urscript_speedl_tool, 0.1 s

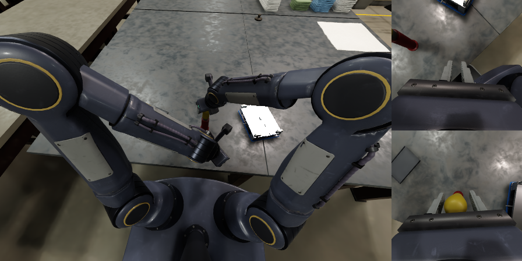R 47 532 432, -15 91 40, 94 0 35, 60. L 99 551 226, 40 87 29, 59 0 -81, 20. Base. Camera 691, 0 86 51, 100 0 0

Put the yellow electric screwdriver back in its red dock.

speedl(in_tool([0.033, 0.002, -0.060, 0.00, 0.00, 0.00]), a=5) # right
rq_move(116) # right
speedl(in_tool([0.000, 0.000, 0.000, 0.00, 0.00, 0.00]), a=5) # left
rq_move(208) # left
set_base([0.000, 0.000, 0.00])
